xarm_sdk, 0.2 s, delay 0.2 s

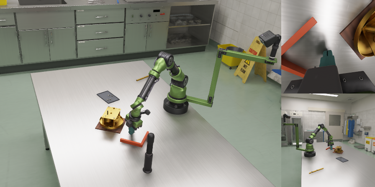R 403 -159 18, -19 -17 -97, -39 -89 24, 1. Camera 1715 333 1079, -82 -28 -50, -36 93 7
arm.set_servo_cartesian([402.5, -158.7, 18.3, 166.3, 5.8, -25.3])
arm.set_gripper_position(12)

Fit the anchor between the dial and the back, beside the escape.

arm.set_servo_cartesian([401.7, -159.4, 41.1, 166.3, 5.8, -25.3])
arm.set_gripper_position(0)
